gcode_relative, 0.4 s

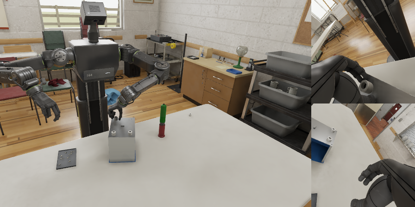R 453 -331 317, 0 0 -100, 82 57 0, 36, tips 12 15 104, 20 64 106, 5 64 105, -8 34 55, -18 33 50. L 366 3 180, 1 1 -100, 83 56 1, 33, tips 12 -16 104, 20 -62 105, 5 -62 105, -9 -34 55, -18 -33 48. Base. Camera 1346 -381 791, -75 50 -44, 53 84 5

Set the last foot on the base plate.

T1 G91 G1 X0.0 Y0.0 Z0.0 A0.0 B0.0 C0.0 S36.2
T2 G91 G1 X-0.4 Y0.8 Z12.0 A0.1 B0.1 C0.5 S32.8
T2 M100 (little) 0.4 0.8 2.3
